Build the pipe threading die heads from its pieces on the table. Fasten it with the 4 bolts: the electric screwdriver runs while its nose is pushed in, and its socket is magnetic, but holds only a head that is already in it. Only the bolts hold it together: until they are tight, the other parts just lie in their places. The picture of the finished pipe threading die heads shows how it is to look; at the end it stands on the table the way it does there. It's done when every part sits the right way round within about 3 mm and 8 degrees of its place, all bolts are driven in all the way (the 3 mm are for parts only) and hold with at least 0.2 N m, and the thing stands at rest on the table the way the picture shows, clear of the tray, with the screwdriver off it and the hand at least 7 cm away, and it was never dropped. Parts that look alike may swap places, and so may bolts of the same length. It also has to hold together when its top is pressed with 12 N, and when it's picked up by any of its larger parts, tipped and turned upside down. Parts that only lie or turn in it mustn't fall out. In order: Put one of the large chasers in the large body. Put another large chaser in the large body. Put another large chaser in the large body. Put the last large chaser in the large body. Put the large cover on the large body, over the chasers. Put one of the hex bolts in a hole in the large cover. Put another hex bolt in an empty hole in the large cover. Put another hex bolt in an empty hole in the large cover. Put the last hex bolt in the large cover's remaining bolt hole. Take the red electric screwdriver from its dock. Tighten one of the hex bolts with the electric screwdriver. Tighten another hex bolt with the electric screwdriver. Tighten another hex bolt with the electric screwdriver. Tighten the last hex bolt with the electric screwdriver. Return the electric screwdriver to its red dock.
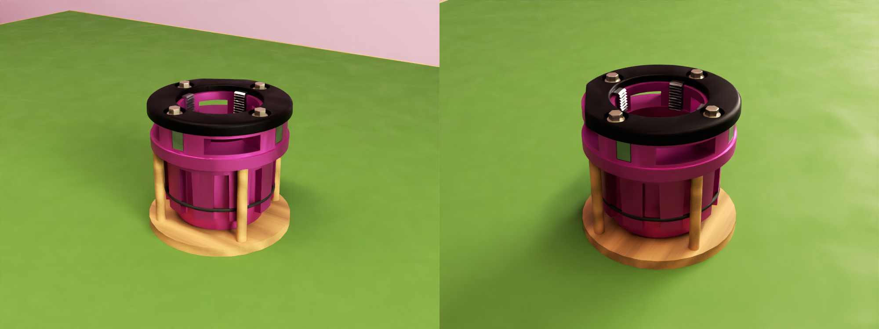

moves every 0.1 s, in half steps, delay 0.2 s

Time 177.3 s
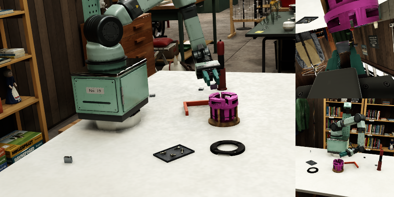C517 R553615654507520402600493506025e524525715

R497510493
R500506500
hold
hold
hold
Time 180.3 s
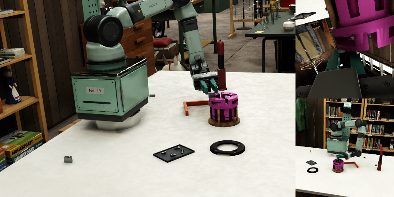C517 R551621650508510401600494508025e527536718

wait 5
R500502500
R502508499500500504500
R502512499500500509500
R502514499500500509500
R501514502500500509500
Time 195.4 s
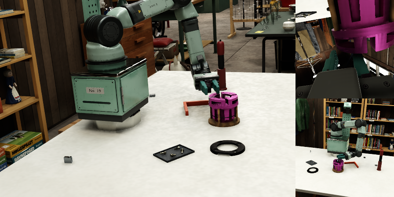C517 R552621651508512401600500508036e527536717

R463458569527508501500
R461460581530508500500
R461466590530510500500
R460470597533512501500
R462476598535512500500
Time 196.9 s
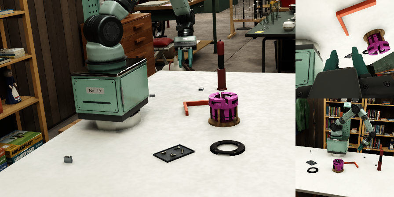C517 R533612717490582443598500482032e508499710

R529550590532510492500
R534552586531510491500
R538556580529510491500
R540560574527508492500
R542564575527508492500
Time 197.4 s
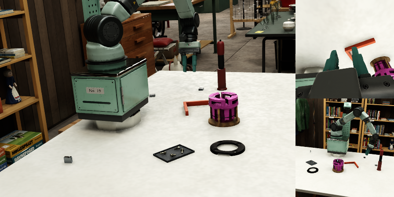C517 R539624740492594468596499473032e514506713

R538562571525506491500
R532562562521506493500
R525558550516506493500
R519548533511504495500
R514536518507502497500
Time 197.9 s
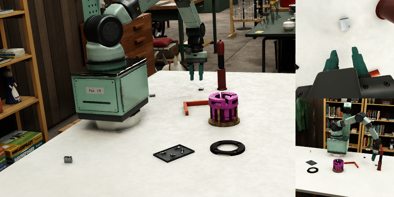C517 R548639758496599489594500467032e520520717

R510522507
R505512502
hold
hold
hold
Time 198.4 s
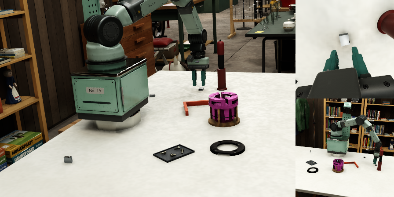C517 R551646761498600493594500465032e522527719

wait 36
R501500502
R503502503
R504506505
R504508505
R505510506
R505514511
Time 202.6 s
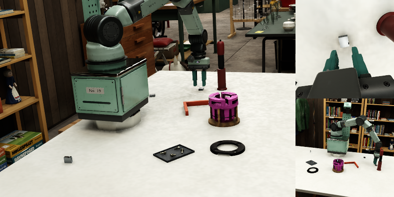C517 R552647762498600493594500465032e522528720

R506516513
R505514511
R503514507
R502514504
R503512501
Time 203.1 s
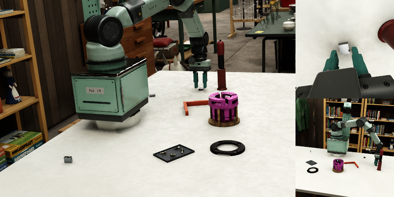C517 R553650764497600493594500465032e523533721

R500510500
R499508498
hold
hold
R500502500
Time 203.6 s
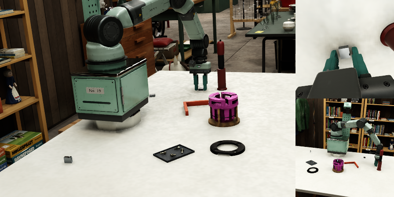C517 R553653765498600493594500465032e523535722

hold
hold
hold
hold
R500502500500500500468
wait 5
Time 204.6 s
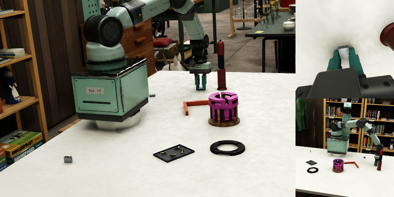C517 R553653765498600493594500465021e523535722

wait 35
R500500500
R500498500
R500492500500502500500
R499484498
R493480494500508500500
R481482487500518500500
R463484477500530500500
R443490464500546500500
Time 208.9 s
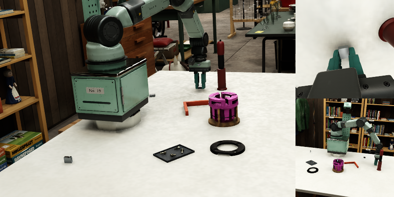C517 R552650764497600493592500462020e523533721

R427494454500560500500
R423498449498564501500
R425502450498562501500
R437506458500554500500
R450506465500542500500
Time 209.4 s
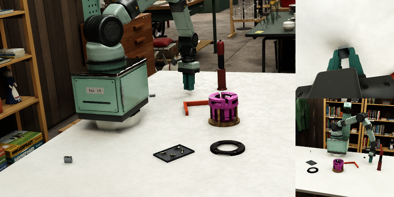C517 R536648753495600495566499425020e517520722

R465508476501528502500
R477510484501516502500
R490512491
R497512497
R500512500
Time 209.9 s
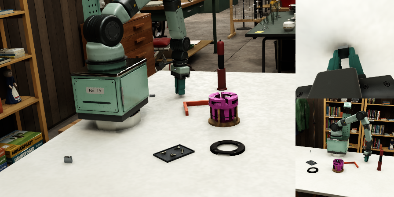C517 R526650746493600497542500409020e513516723

R500510500
R500506500
R500504500
hold
hold
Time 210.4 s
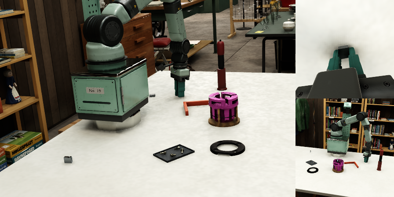C517 R526653746493600497542500409020e513518724

hold
hold
hold
R500502500500500500515
R500502500500500500512
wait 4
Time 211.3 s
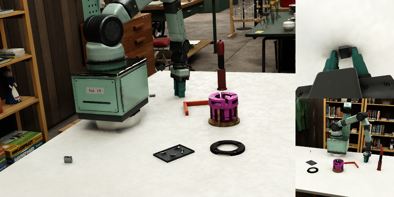C517 R526653746493600497542500409032e513518724

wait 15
R502500499
R502498499
R502496499
R500490500500496500500
R501486497499488498503
R502484495501474497500
R502486490503460497500
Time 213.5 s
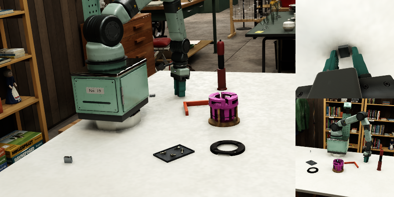C517 R526652746494600497544500410032e513518723

R506486484505444496500
R509488481506430493500
R511490480508420494500
R508492479506416495500
R510490478507416497500
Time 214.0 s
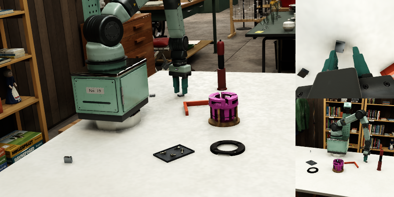C517 R527648743499600499579500439035e513513720

R507490477508418499500
R510490478508422499500
R508492483509426500500
R507498490509436500500
R504502494507448501500
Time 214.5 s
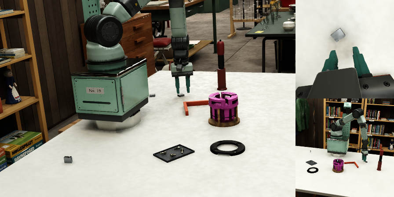C517 R530646737500600506600500507035e519510710

R501506502504466500500
R500506504503482501500
R499508507500492500500
R500506504
hold
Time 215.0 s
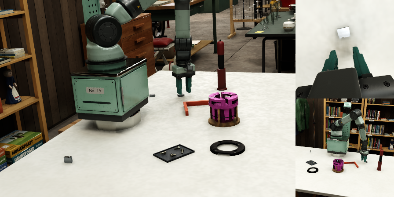C517 R530647737496599510591500541035e526513701

hold
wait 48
R500502500
R499504503
R500506504
R499508507500498500500
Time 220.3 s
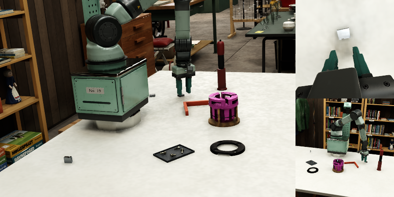C517 R530648737496599509591500541035e526513702

R500512509
R499514513501498502500
R499514513501498502500
R497514512
R497514512500498500500
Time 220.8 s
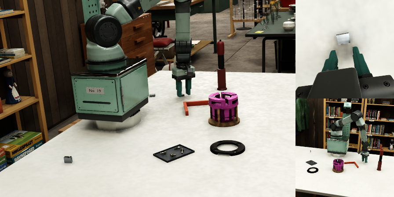C517 R530650740495599509591500542035e526516703

R498510510
R499506507
R500504504
R499504503
hold
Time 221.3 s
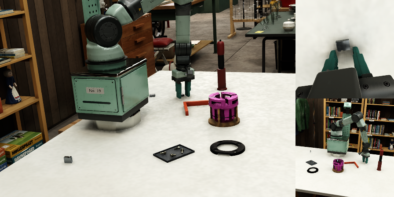C517 R530653742495599509590500543035e527519706

hold
hold
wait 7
R499500503
hold
hold
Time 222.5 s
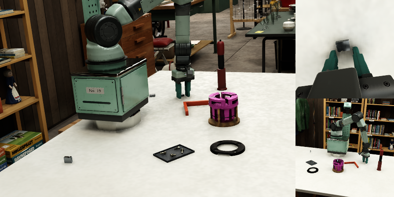C517 R530653742496599509590500543035e527519706

R501500502
R503500501
hold
hold
hold
